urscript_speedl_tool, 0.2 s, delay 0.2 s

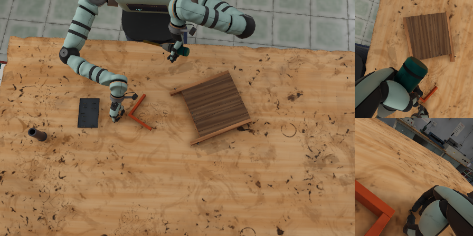R -267 1469 384, 17 98 -11, -58 1 -82, 2, tips 14 28 90, 15 50 92, 5 36 62. L -19 1139 534, -44 39 -81, -29 -91 -29, 0, tips 15 -44 99, 20 -44 104, 4 -34 100. Base. Camera 1466, 1 97 25, 100 -1 0

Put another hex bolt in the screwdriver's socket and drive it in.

speedl(in_tool([-0.001, 0.000, 0.002, 0.01, 0.00, -0.05]), a=5) # right
rq_move(255) # right
set_thumb([0.001, 0.019, -0.005]) # right
set_index([0.004, -0.018, -0.002]) # right
set_middle([0.000, 0.000, 0.000]) # right
speedl(in_tool([0.000, 0.000, 0.000, 0.00, 0.00, 0.00]), a=5) # left
rq_move(255) # left
set_thumb([0.000, 0.000, 0.000]) # left
set_index([0.000, 0.000, 0.000]) # left
set_middle([0.000, 0.000, 0.000]) # left
set_base([0.000, 0.000, 0.00])
